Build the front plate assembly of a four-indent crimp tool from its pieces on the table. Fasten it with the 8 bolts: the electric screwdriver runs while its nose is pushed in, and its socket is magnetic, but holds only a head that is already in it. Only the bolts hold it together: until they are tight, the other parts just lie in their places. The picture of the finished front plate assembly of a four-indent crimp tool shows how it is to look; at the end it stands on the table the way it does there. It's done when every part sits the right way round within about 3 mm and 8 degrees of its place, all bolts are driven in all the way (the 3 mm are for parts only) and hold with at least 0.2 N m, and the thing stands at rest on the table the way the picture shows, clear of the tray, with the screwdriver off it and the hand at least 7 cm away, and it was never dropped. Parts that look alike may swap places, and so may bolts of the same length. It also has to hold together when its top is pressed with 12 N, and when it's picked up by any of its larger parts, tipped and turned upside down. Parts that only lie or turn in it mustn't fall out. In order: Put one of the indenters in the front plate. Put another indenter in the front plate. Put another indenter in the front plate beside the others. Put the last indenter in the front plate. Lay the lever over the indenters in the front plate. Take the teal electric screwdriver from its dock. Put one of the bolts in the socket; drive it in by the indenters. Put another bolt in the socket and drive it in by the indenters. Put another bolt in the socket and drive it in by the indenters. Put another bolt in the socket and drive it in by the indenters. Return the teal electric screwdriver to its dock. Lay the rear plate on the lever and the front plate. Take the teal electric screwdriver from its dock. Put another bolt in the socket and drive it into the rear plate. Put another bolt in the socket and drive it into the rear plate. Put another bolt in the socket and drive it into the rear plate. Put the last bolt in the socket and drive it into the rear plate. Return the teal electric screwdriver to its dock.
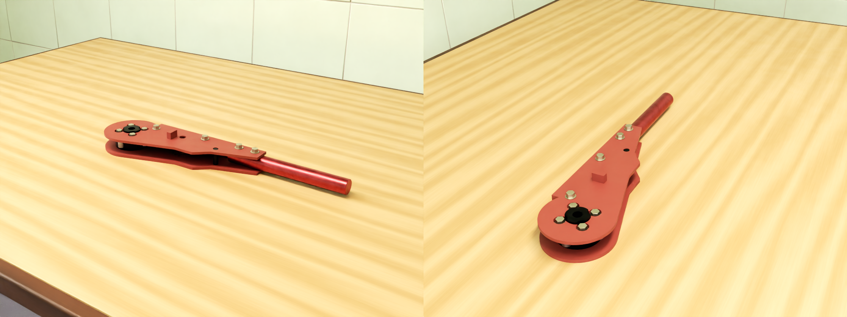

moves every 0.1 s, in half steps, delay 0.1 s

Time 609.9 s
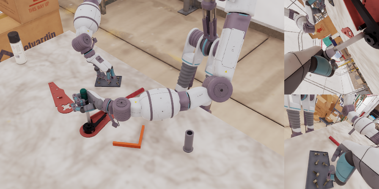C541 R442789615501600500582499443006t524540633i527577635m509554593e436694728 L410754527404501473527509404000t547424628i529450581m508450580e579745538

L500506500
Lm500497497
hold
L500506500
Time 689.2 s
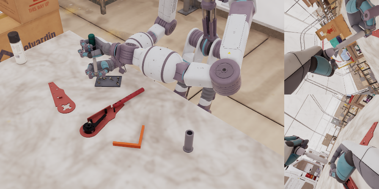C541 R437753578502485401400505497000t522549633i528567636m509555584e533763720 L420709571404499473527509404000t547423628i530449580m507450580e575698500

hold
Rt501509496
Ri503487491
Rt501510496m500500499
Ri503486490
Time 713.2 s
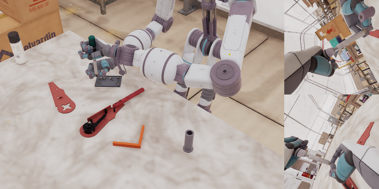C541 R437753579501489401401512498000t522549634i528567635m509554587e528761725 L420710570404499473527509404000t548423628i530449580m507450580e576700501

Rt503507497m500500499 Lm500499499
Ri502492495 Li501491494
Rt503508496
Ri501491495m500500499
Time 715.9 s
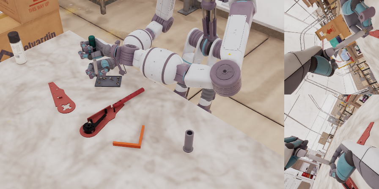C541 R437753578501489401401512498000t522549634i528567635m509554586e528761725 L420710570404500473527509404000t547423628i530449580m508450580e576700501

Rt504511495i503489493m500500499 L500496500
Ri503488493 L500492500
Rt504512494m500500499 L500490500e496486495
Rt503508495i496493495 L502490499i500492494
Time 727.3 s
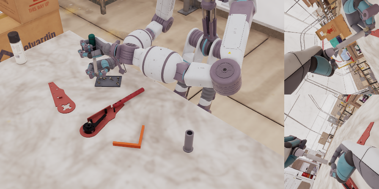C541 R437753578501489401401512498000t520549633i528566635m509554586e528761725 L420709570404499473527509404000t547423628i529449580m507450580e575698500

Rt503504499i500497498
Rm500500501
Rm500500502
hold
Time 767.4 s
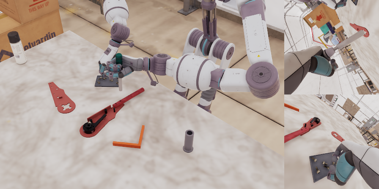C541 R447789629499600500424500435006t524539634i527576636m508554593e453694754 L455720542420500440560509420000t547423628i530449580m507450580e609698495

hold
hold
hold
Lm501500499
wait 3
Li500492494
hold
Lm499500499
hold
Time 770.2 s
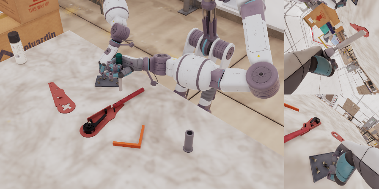C541 R447789629499600500424500435006t524539634i527576636m508554593e453694754 L455720542420500440560509420000t547423628i529449580m507450580e609698495

hold
hold
hold
Li502492494
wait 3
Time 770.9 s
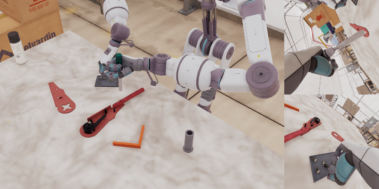C541 R447789629499600500424500435006t524539634i527576636m508554593e453694754 L455720542420500440560509420000t547423628i530449580m508450580e609698495

hold
Lm501499499
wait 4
Li500492494
hold
hold
Lm499500499
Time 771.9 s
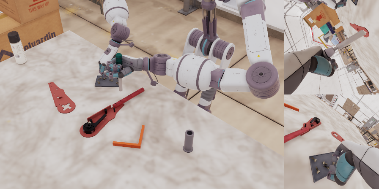C541 R447789629499600500424500435006t524539634i527576636m508554593e453694754 L455720542420500440560509420000t547423628i529449580m507450580e609698495

hold
hold
hold
Li502492494
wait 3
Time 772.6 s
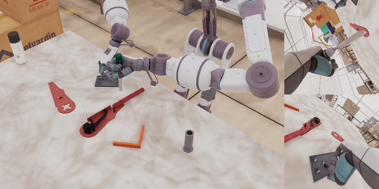C541 R447789629499600500424500435006t524539634i527576636m508554593e453694754 L455720542420500440560509420000t547423628i530449580m508450580e609698495

Lm501500499
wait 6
Li500492494
hold
Lm499500499
hold
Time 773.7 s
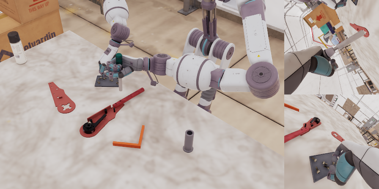C541 R447789629499600500424500435006t524539634i527576636m508554593e453694754 L455720542420500440560509420000t547423628i529449580m507450580e609698495

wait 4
Li502492494
hold
Lm501499499
hold
hold
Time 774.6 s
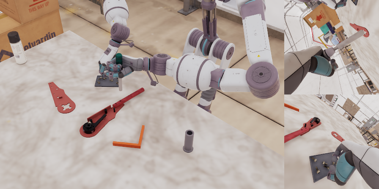C541 R447789629499600500424500435006t524539634i527576636m508554593e453694754 L455720542420500440560509420000t547423628i530449580m508450580e609698495

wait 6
Li500492494
hold
Lm499500500
hold
hold
hold
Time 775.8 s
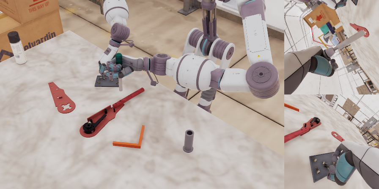C541 R447789629499600500424500435006t524539634i527576636m508554593e453694754 L455720542420500440560509420000t547423628i529449580m507450581e609698495

Lm500500499
Li502492494
Lm501500499
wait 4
Lm500499499
hold
R500494500
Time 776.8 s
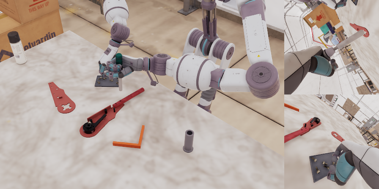C541 R447789629499600500424500435006t524539634i527576636m508554593e453694754 L455720542420500440560509420000t547423628i530449580m508450580e609698495

R500482500
R507476495500508500500
R519482488500524500500 Lm500500498
R530492482500534500500t500501500 Li500492494
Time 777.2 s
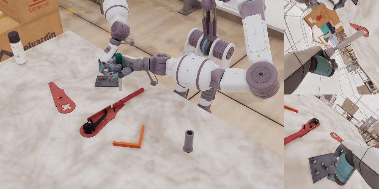C541 R447786629500600500421499438006t524539634i527576636m508554593e453693754 L455720542420500440560509420000t547423628i530449580m508450580e609698495

R533498479500538500500
R532500477500540500500e527590460
R533502479500540500500
R533502479503540501500 Lm499499499
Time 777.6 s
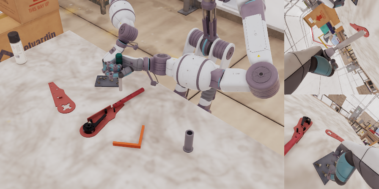C541 R455785624500600499406500465005t524540634i527576636m508554593e459713747 L455720542420500440560509420000t547423628i529449580m508450580e609699495

R533504481503538501500
R528510483503532501500
R516520492501518502500 Li502492494m500500499
R506522498
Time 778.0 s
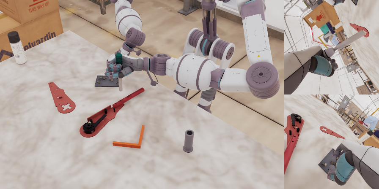C541 R460787621500600499401500485005t524540634i527576636m508554593e465726740 L455720542420500440560509420000t547423628i529449580m507450580e609698495

R501514502
hold
Lm501500499
hold
hold
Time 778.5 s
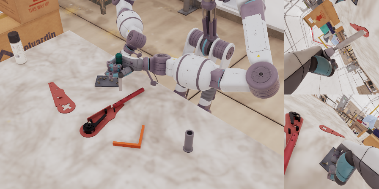C541 R460789621499600499401499485005t524540634i527576636m508554593e467728739 L455720542420500440560509420000t547423628i530449580m507450580e609698495

hold
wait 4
Li500492494
hold
Lm499499500
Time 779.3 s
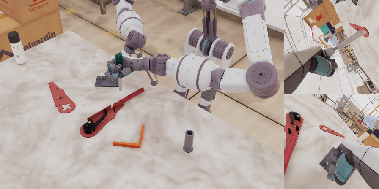C541 R460789621499600500401499485005t524540634i527576636m508554593e467728739 L455720542420500440560509420000t547423628i530449580m508450580e609699495

hold
hold
hold
Lm500500499
Li502492494
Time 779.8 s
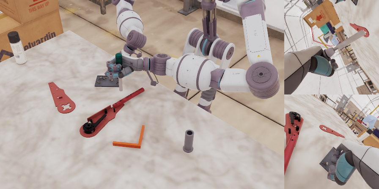C541 R460789621499600500401499485005t524540634i527576636m508554593e467728739 L455720542420500440560509420000t547423628i529449580m507450581e609699495

hold
Lm501500499
hold
hold
hold
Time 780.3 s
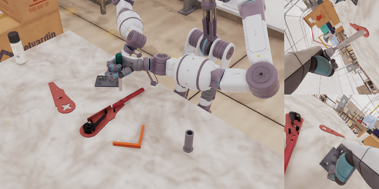C541 R460789621499600500401499485005t524540634i527576636m508554593e467728739 L455720542420500440560509420000t547423628i530449580m508450580e609699495

Lm500500498
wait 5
Lm500499499
hold
Li500492494
hold
Lm499499499
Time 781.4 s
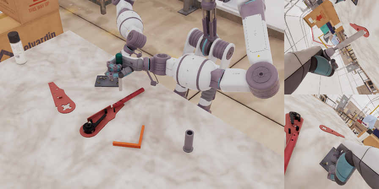C541 R460789621499600500401499485005t524540634i527576636m508554593e467728739 L455720542420500440560509420000t547423628i529449580m508450580e609699495

R499502498
R496508491500494500500
R495514482500486500500
R493520477502480499500
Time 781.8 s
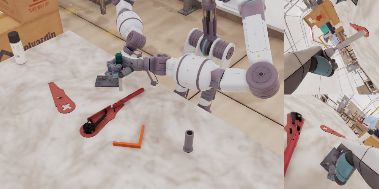C541 R460791619499600500402499481005t524540634i527576636m508554593e467728739 L455720542420500440560509420000t547423628i529449580m507450580e609699495

R495524476500480500500e486492492 Li502492494
R495526482499486498500 Lm501500499
R499526492499492498500
R499522498
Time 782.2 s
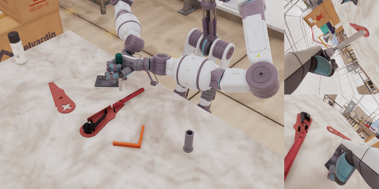C541 R459796616500600501404500471005t524540634i527576636m508554593e465728737 L455720542420500440560509420000t547423628i530449580m508450580e609698495

R500518500
R500510500498500501500
hold
hold
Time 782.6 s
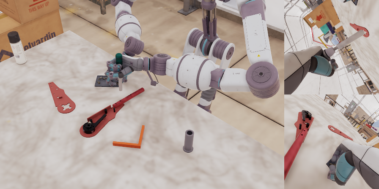C541 R459798616500600500404500470005t524540633i527576636m508554593e466728737 L455720542420500440560509420000t547423628i530449580m508450580e609698495

Rt501500500
hold
hold
R500502500
R499504498
R499506498t500499500
R500500500 Li500492495
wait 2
Lm499500500
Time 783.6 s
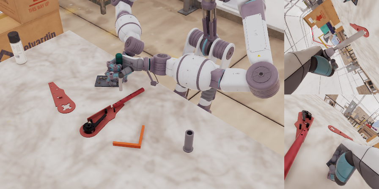C541 R459799616500600500404500470005t524540633i527576636m508554593e466728737 L455720542420500440560509420000t547423628i529449580m508450580e609698495

hold
Rt500500501
Li502492494m500500499
hold
R496500500
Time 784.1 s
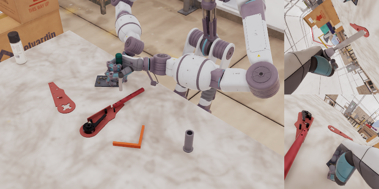C541 R459798616500600500404500470005t524540633i527576636m508554593e466728737 L455720542420500440560509420000t547423628i530449580m507450581e609698495

R492500497t500501500 Lm501500499
hold
R497502497
Ri499501500
hold
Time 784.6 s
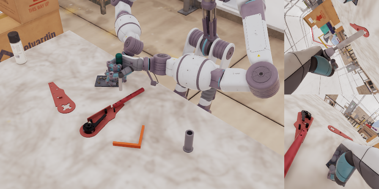C541 R458798615500600500404500470004t524541633i527575635m508554593e466728737 L455720542420500440560509420000t547423628i530449580m508450580e609698495

Ri499502500
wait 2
R497504499t500499501
R497506499i499502501
R500500500 Li500492494
Lm499500498
Ri499502501
Rt501499500
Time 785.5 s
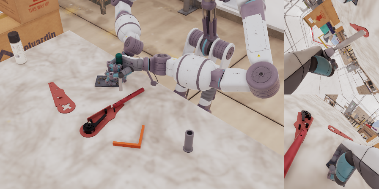C541 R458798615500600500404500470005t524540633i526577636m508554593e466728737 L455720542420500440560509420000t547423628i529449580m507450580e609698495

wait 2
Ri500501500
Ri500500499 Li502492494m501499499
Rt500504500i501496500
R497500499t500502499i501497499m500500499
Rt500504498i501496498m500500497
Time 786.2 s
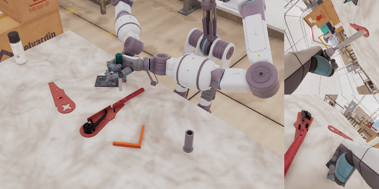C541 R458798615500600500404500470003t525541633i527576636m508554593e466728737 L455720542420500440560509420000t547423628i530449580m508450580e609698495

R499502498t500505498i501495497m500499496
Rm500500496
Rm500500496
Rt500502500i500498500m500500496
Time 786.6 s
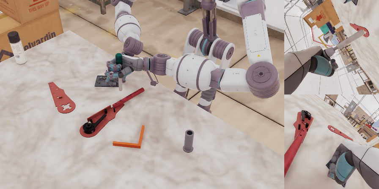C541 R458799615500600500404500470000t525546631i528571633m508554589e466728737 L455720542420500440560509420000t547423628i530449580m508450580e609698495

Rt500502500i500498500m500500496
Rt500502500m500500496
Rt500503499i500497500m500500496
Rt500503499m500500496
